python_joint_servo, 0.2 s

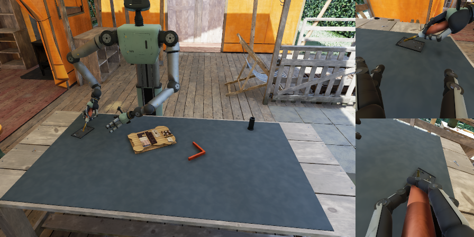R joints 10 69 -97 107 63 -22 127, 371 -379 84, 85 0 -52, 19 -93 31, 26, tips 0 -15 144, 23 -7 144, 0 29 147, -23 -2 145. L joints 18 8 -43 71 -52 -4 92, 419 -177 89, 0 -91 -42, -100 0 0, 126, tips 0 76 145, 23 -102 130, 0 -74 147, -23 -102 129. Torso joints 866. Base. Camera 1809 448 987, -85 -8 -52, -9 100 0
right.servo_j([0.173, 1.208, -1.693, 1.871, 1.094, -0.391, 2.216])
right.gripper.move(0.026)
right.move_thumb(0.000, -0.015, 0.144)
right.move_index(0.023, -0.007, 0.144)
right.move_middle(0.000, 0.029, 0.147)
right.move_ring(-0.023, -0.002, 0.145)
left.servo_j([0.305, 0.142, -0.749, 1.232, -0.905, -0.069, 1.608])
left.gripper.move(0.126)
left.move_thumb(0.000, 0.076, 0.145)
left.move_index(0.023, -0.102, 0.130)
left.move_middle(0.000, -0.074, 0.147)
left.move_ring(-0.023, -0.102, 0.129)
torso.move(0.866)
base.move(0.000, 0.000, 0.000)

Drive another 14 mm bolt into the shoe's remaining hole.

right.servo_j([0.109, 1.138, -1.676, 1.785, 1.189, -0.337, 2.392])
right.gripper.move(0.012)
right.move_thumb(0.000, 0.008, 0.133)
right.move_index(0.023, -0.009, 0.142)
right.move_middle(0.000, -0.002, 0.135)
right.move_ring(-0.023, -0.003, 0.145)
left.servo_j([0.306, 0.141, -0.749, 1.230, -0.905, -0.067, 1.607])
left.move_index(0.023, -0.103, 0.128)
